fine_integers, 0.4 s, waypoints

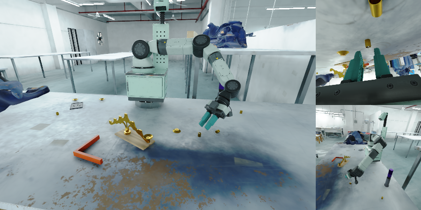R 371 352 52, 47 -56 -68, 77 64 0, 26. Camera 1032 231 401, -92 -14 -36, -15 99 0
37071,35153,5161,9980,21429,-4358,2565

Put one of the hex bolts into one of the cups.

38273,33775,2037,9895,21485,-4294,2565
